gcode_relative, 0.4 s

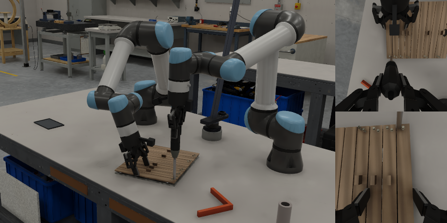R 545 45 30, -17 30 -94, 94 32 -6, 85. L 512 189 217, 1 0 -100, -95 -32 -1, 35. Camera 1555 1042 698, -72 -62 -29, -66 75 3

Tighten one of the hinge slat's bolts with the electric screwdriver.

T2 G91 G1 X0.6 Y0.0 Z-0.4 A0.0 B0.0 C0.0 S24.9
